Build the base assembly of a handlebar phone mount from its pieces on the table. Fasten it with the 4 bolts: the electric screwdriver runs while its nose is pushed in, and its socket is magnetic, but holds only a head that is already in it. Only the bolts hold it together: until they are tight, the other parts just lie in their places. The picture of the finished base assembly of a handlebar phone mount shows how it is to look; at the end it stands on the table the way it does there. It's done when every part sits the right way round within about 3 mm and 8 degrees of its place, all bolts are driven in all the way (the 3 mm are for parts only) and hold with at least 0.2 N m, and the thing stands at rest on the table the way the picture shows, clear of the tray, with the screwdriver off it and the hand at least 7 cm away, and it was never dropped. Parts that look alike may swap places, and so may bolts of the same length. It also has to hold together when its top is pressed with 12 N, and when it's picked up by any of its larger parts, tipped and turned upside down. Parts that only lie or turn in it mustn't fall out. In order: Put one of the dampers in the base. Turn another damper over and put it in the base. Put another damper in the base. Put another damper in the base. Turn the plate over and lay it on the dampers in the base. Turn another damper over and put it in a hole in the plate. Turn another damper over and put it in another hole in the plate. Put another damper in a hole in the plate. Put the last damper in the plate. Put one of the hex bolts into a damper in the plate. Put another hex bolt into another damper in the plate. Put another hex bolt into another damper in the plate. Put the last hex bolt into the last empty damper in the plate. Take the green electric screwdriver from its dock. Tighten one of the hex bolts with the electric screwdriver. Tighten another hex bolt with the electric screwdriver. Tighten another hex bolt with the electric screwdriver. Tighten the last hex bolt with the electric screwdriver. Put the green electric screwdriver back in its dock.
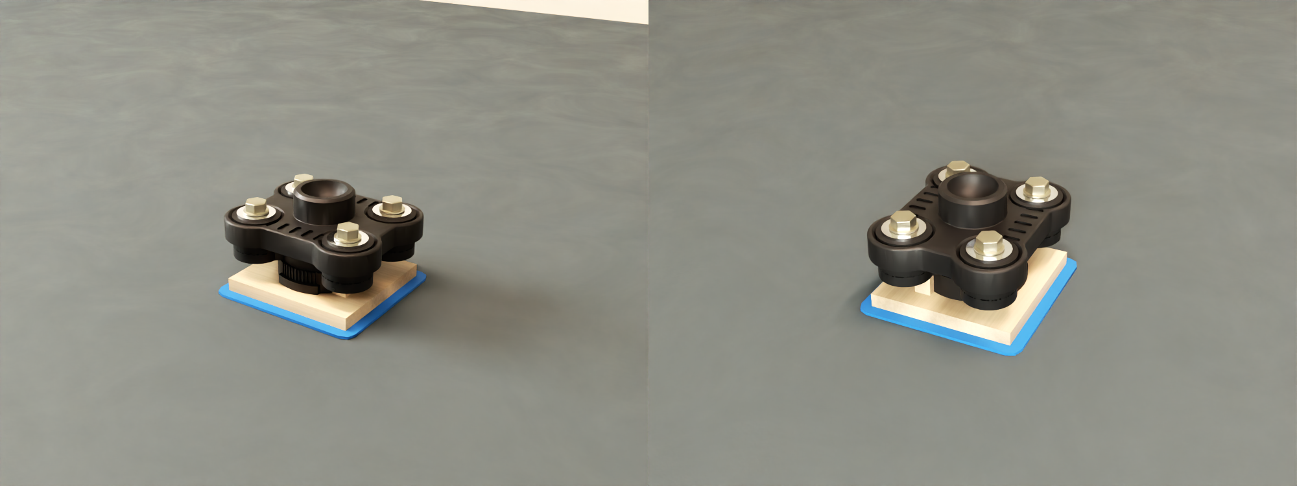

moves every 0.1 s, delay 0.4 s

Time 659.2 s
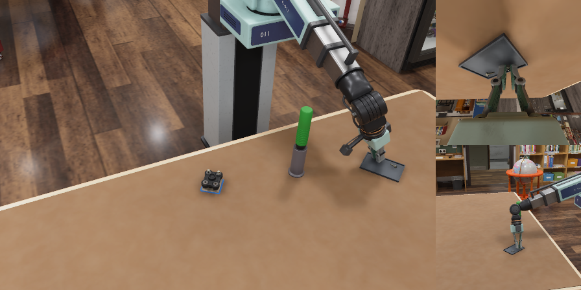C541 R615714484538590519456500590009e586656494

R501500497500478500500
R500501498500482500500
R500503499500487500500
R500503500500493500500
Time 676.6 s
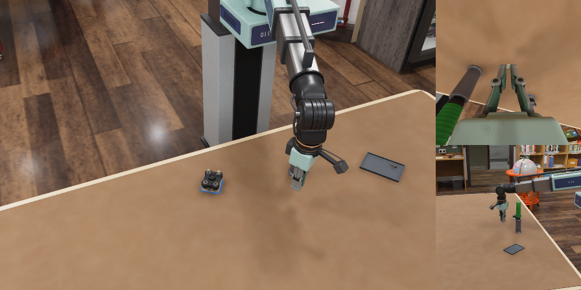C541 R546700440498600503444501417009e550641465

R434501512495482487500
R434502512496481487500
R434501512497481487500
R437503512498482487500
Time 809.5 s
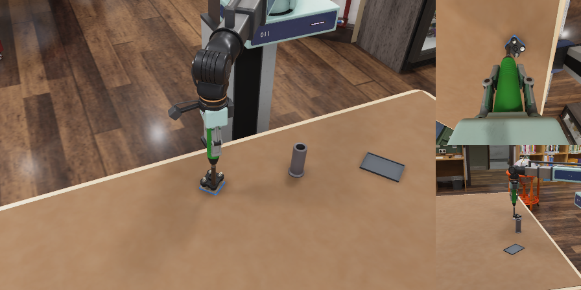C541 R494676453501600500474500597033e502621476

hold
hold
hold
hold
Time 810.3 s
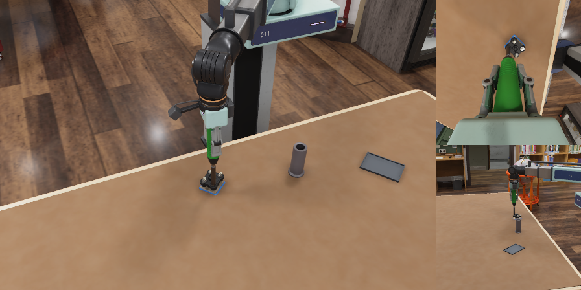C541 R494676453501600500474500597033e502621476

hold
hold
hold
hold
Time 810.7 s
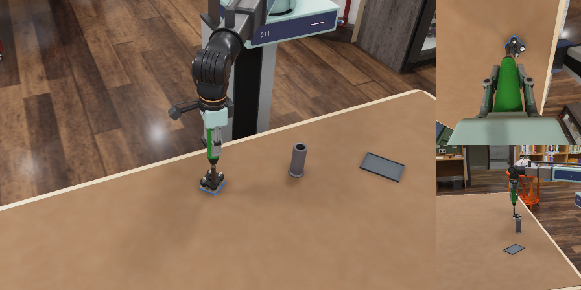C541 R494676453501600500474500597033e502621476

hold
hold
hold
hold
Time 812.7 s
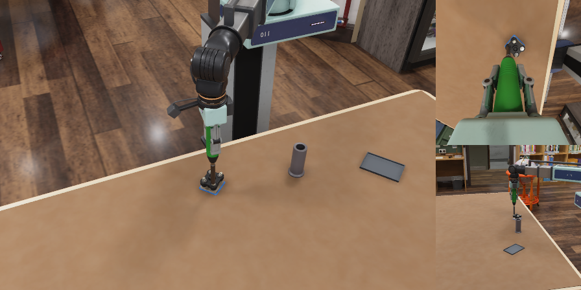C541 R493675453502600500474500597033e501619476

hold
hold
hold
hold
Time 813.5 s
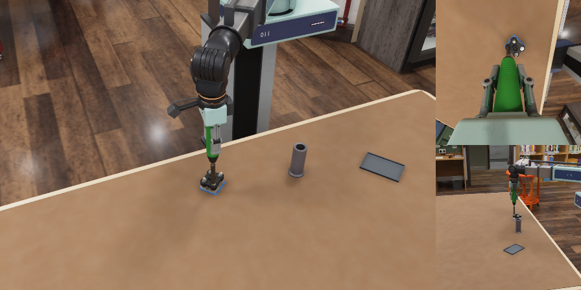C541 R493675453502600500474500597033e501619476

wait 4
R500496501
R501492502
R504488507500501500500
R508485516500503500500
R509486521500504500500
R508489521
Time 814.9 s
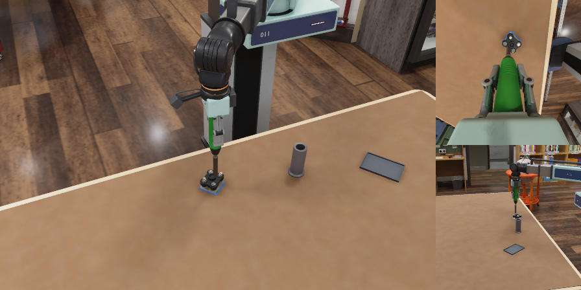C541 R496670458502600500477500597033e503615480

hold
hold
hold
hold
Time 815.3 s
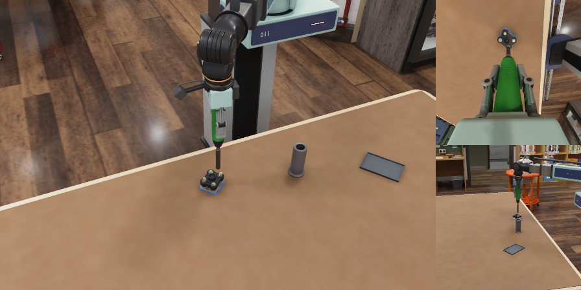C541 R497669462502600500478500598033e505614484

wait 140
R503501500
R507504500
R511508500
R513510500
R510511500
R506511500
R501508500501500499500
R499504501
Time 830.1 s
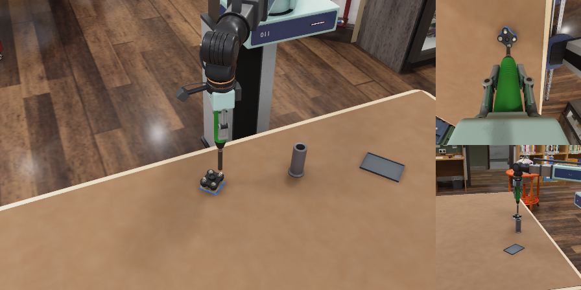C541 R498670462502600500478500598033e506615484

R497500501
R497499501
hold
R498499500
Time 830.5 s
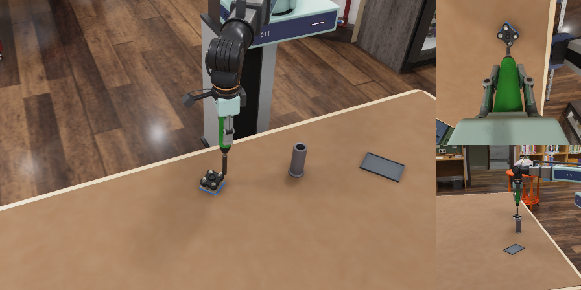C541 R501674462502600500478500598033e508619484

hold
hold
R499499500
hold
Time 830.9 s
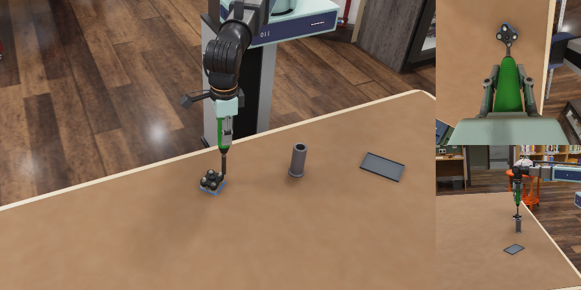C541 R501675462503600501478499598033e507619484

hold
hold
hold
hold
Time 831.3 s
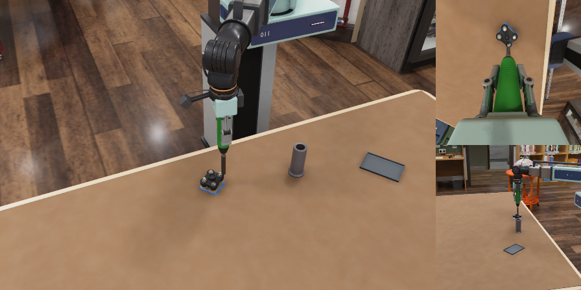C541 R500674462503600501478499598033e507619484

hold
hold
hold
hold
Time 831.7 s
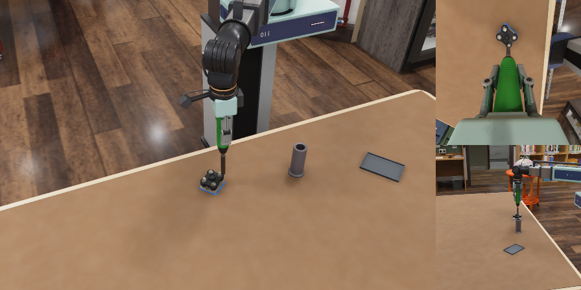C541 R500674462503600501478499598033e507619484

hold
hold
R499499500
hold
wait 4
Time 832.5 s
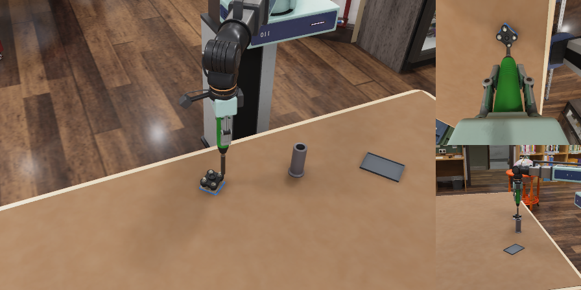C541 R500674462503600501478499598033e507619484

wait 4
R502499500
R503498500
R501494500
R496487500
R491484500
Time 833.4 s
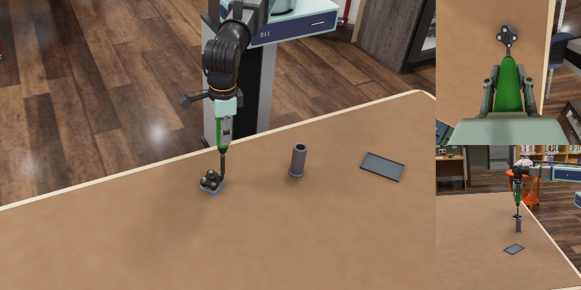C541 R500674462503600501478499598033e507619484

R489485501
R491490501
hold
hold
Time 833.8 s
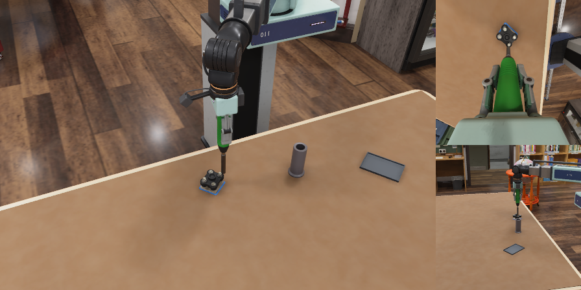C541 R500673462502600501478499598033e507618484

hold
hold
hold
hold
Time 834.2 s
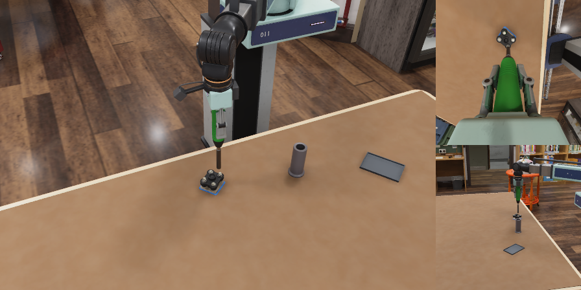C541 R497669462503600501478499598033e504614484

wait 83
R500501500
R502505500
R504508501
R504509501499500501500
R503509501
R501508501
R500507500500500500500
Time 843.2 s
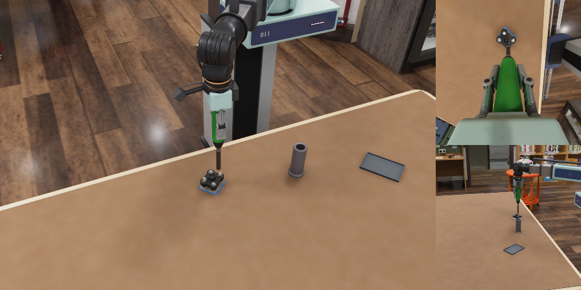C541 R497670462502600501478499598033e504615484

R500505500
R500504500
R500504500
R500505500
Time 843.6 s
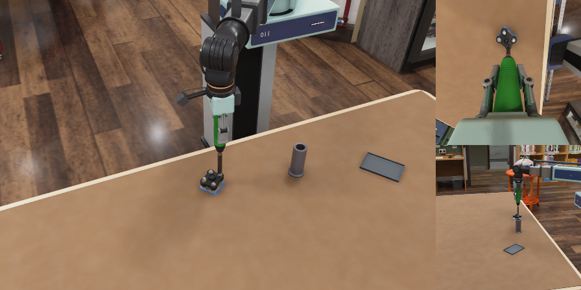C541 R498674462502600500478500598033e506618485

hold
hold
hold
hold
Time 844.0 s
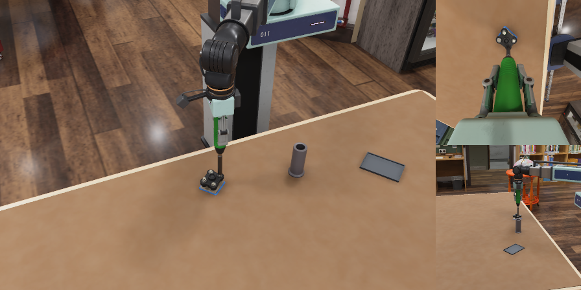C541 R498675462502600500478500598033e506619484

hold
hold
hold
hold
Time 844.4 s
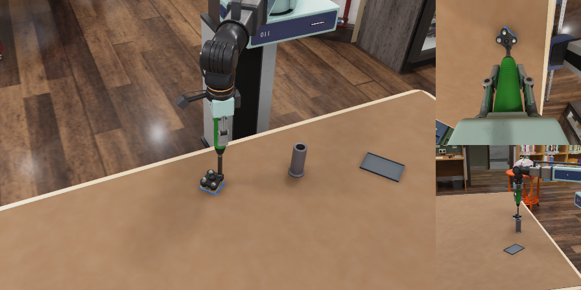C541 R498675462502600500478500598033e506620484

hold
R500503500
R500504500
R500505500
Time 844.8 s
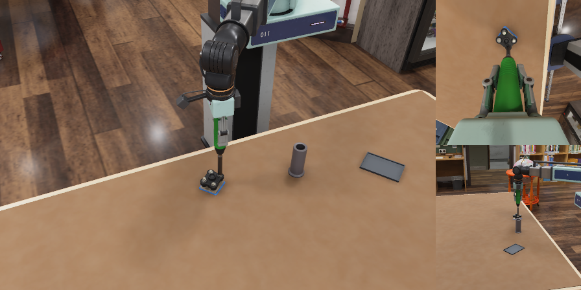C541 R498675462502600500478500598033e506620484

R500505500
hold
R500504500
hold
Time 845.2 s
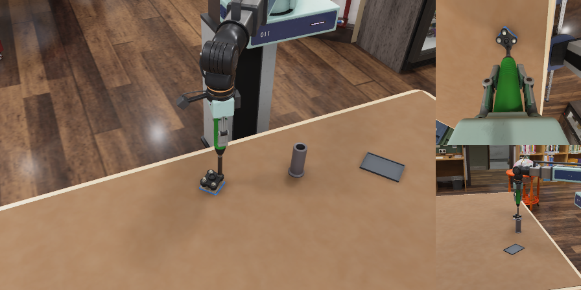C541 R498676462502600500478500598033e506620484

R499504500
hold
R499504500
R500504500
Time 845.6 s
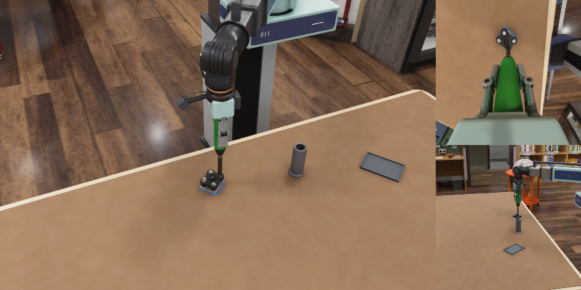C541 R498676462502600500478500598033e506620484

R500504500
hold
R500504500
hold
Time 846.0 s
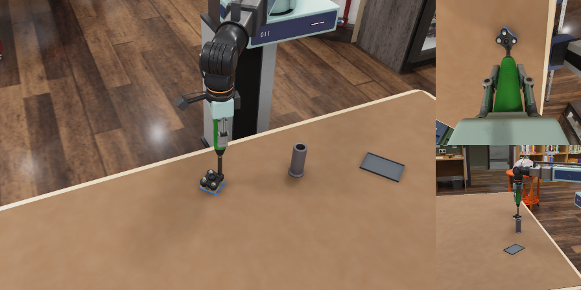C541 R498676462502600500478500598033e505621484

R500504500
hold
R500504500
hold
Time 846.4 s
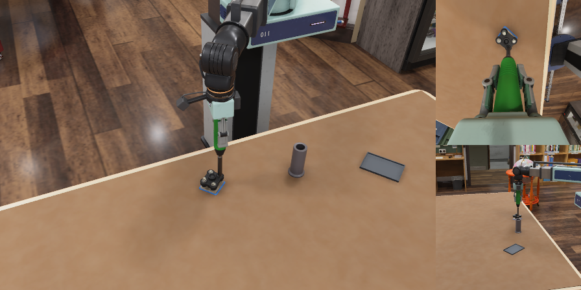C541 R498677462502600500478500598033e505621485

hold
R500504500
hold
hold
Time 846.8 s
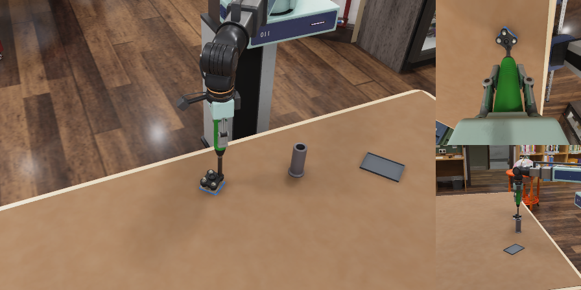C541 R498677462502600500478500598033e506621485

R500504500
hold
hold
R500504500
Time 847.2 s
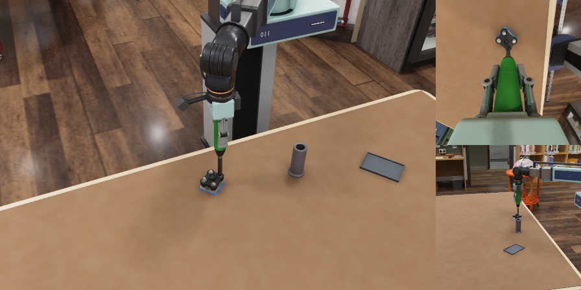C541 R498677462502600500478500598033e506621485

hold
hold
R499505503
hold
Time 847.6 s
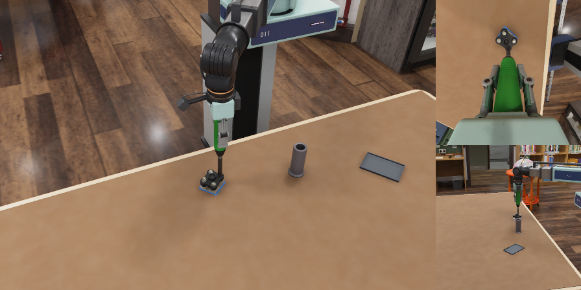C541 R498677462502600500478500598033e506621485

hold
hold
R499505502
hold
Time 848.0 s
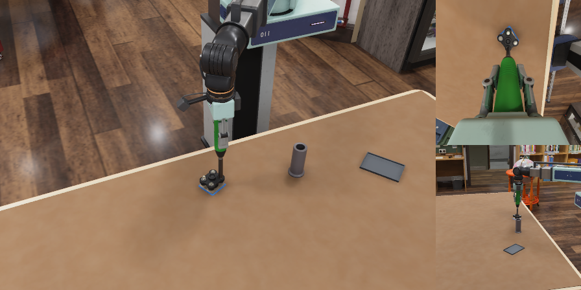C541 R498677462502600498478502598033e505621485

hold
hold
hold
hold
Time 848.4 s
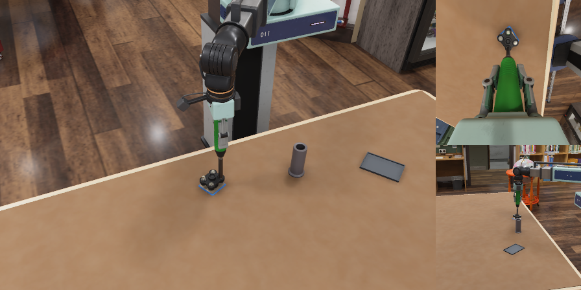C541 R498677462502600498478503598033e505621485

hold
hold
hold
hold
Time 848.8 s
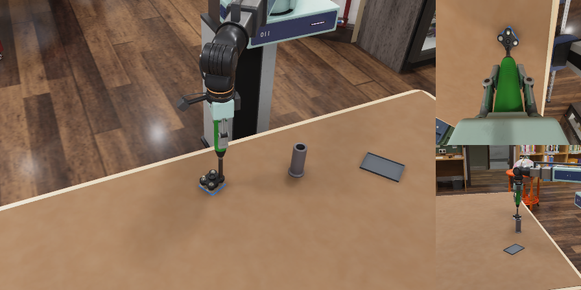C541 R498677462503600498478502598033e505621485

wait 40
R499504501503499501500
R500502500503498501500
R500500498503497501500
R500499497502497501500
hold
R500501498
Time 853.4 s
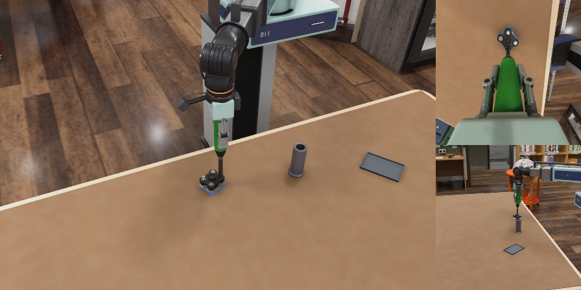C541 R498677462503600498478502598033e505621485

hold
hold
hold
hold
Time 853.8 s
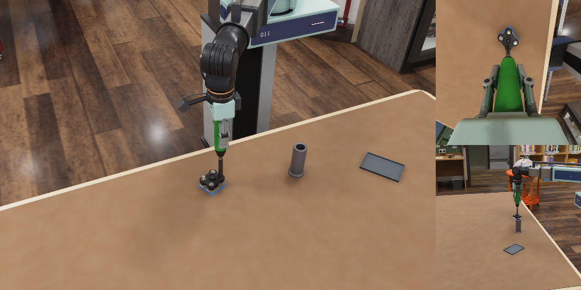C541 R498676461502600500475500597033e506621483

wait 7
R500502500
hold
R501502501
hold
hold
R500501500
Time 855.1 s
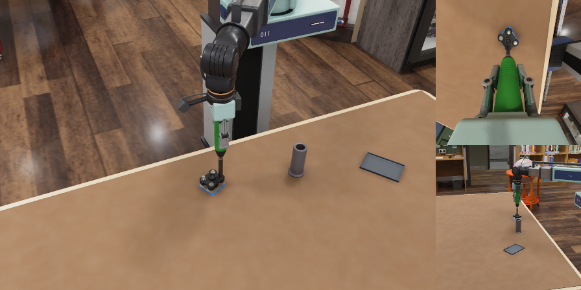C541 R498676461502600501475500597033e506621483

hold
hold
hold
hold
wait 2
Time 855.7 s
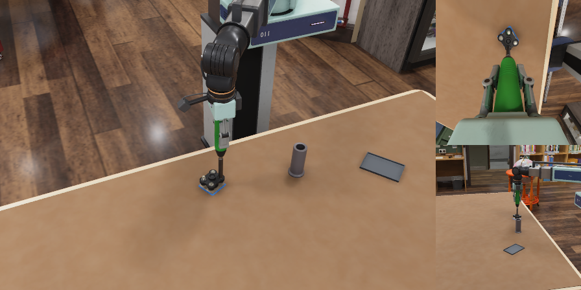C541 R499676461502600500475500597033e506621483

R500501500
R500499500
R500497500
R500495500
R501494501
hold
hold
R500499500
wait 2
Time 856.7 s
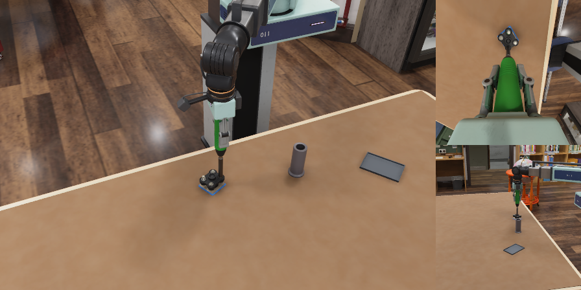C541 R499675461502600500475500597033e506620483

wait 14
R500497500
R499493499
R494490498
R484489497500501500500
R476489496500502500500
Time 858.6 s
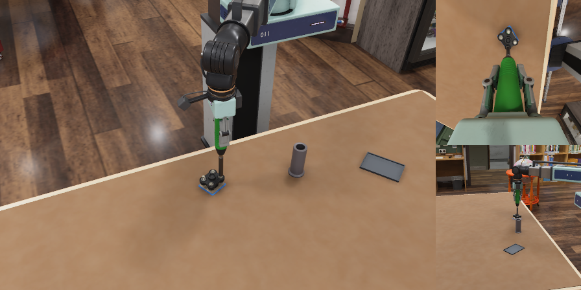C541 R499675461502600500475500597033e506619483

R470490495500503500500
R472490494
R478492495500502500500
R486494497
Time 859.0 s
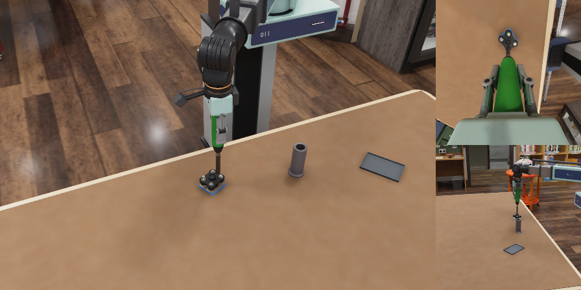C541 R496672460502600500475500597033e504617483

R493497499
hold
hold
hold
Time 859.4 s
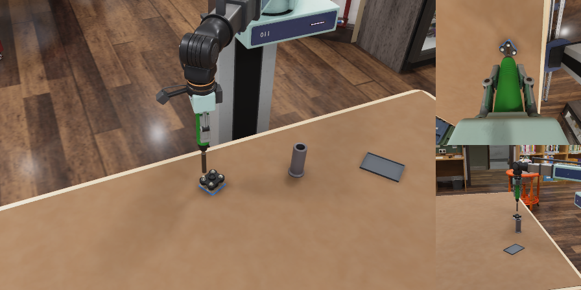C541 R487669458502600500478500598033e496615480

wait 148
R501502500
R503507501
R504510501
R504509501
R502508500
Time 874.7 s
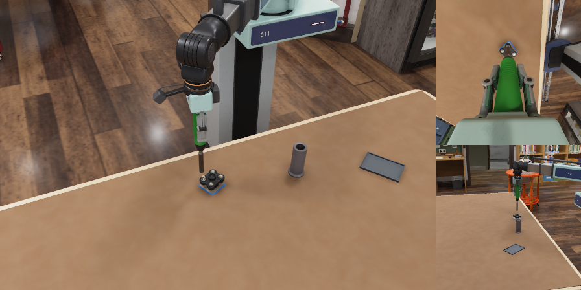C541 R485669458502600500478500598033e494614480

R500507500
R500506500
R500505500
R500505499
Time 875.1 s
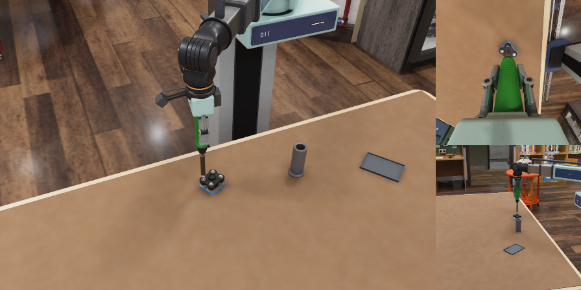C541 R487672458502600500478500598033e495617480

R500507499
R500506499
R500505499500500500500
hold
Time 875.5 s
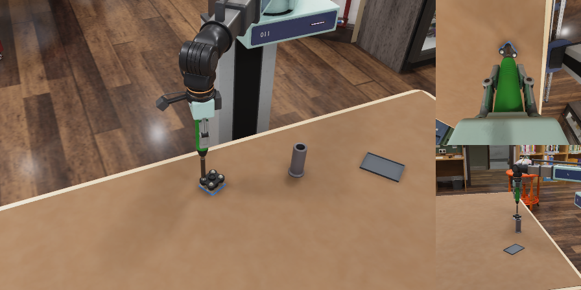C541 R487674459502600500478500598033e496619480

hold
hold
R500502500
hold
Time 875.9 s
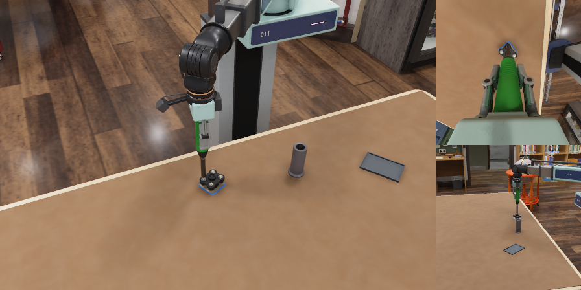C541 R487675458502600501478500598033e496620480

hold
hold
hold
R500503500
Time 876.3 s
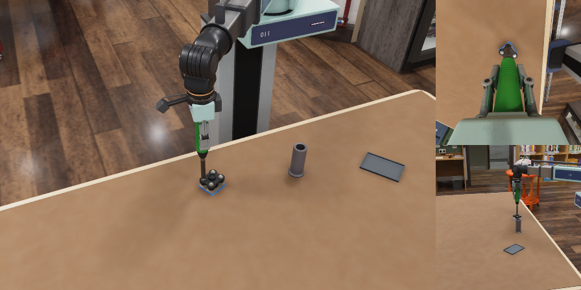C541 R487675458502600501478500598033e496620480

R500505500
R500506500
R500506500
hold
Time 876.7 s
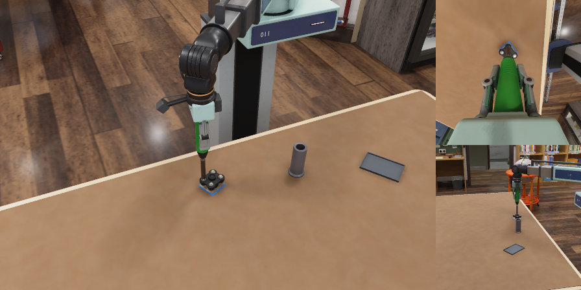C541 R487675458502600501478500598033e496620480

hold
hold
hold
hold
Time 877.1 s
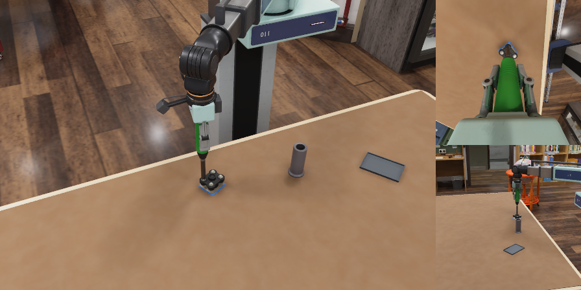C541 R487676458502600501478500598033e496620480

R500504500
hold
R500505500
hold
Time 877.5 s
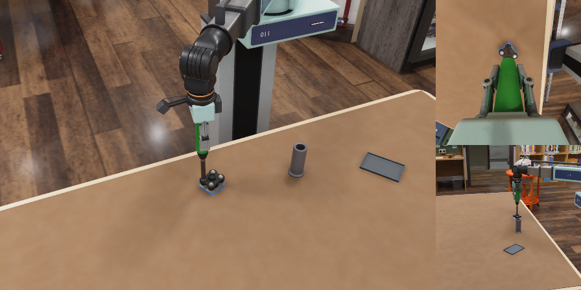C541 R487676458502600501478500598033e496621480

hold
R499504500
hold
R499504500
